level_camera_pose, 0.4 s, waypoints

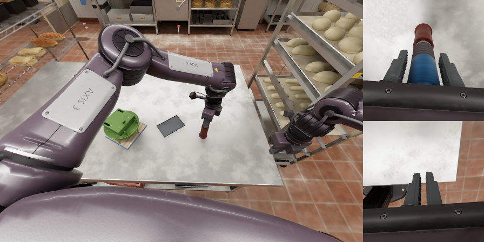R 384 533 218, 0 100 0, 100 0 0, 7. L 127 547 381, -1 100 0, 42 0 91, 48. Base. Head 10 55. Camera 696, 0 82 57, 100 0 0
R596633304500600500600500500007 L532637345499600500542500591048 B500500500 E500500

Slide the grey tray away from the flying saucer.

R596633304500600500600500500009 L532637345499600500542500591062 E499500
